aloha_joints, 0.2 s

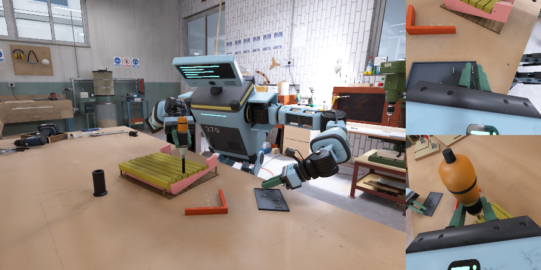R joints 114 -2 -62 76 -127 60 19, 642 181 944, 50 66 -56, 79 -61 0, 35. L joints 108 86 -90 87 -27 68 -98, 476 432 791, 22 -83 -51, -97 -26 0, 13. Torso joints 267. Base. Camera 1240 719 1153, -78 -59 -22, -60 80 0
[1.888, 1.505, -1.566, 1.525, -0.465, 1.185, -1.704, 0.12, 1.985, -0.031, -1.088, 1.322, -2.216, 1.045, 0.328, 0.31, 0.267, 0.000, 0.000, 0.000]

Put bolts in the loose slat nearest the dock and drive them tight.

[1.888, 1.504, -1.566, 1.524, -0.465, 1.185, -1.704, 0.12, 1.987, -0.032, -1.087, 1.314, -2.212, 1.044, 0.322, 0.00, 0.267, 0.000, 0.000, 0.000]
